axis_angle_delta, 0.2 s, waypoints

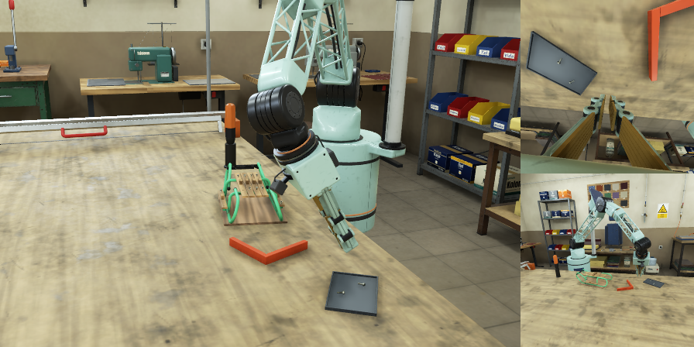R 639 557 63, -46 19 -87, -42 -91 2, 11. Base. Camera 1497 1235 547, -64 -71 -30, -75 66 1

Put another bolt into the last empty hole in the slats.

position: 0.7 1.7 0.0; rotation: -0.10 -0.30 -0.95 10.0
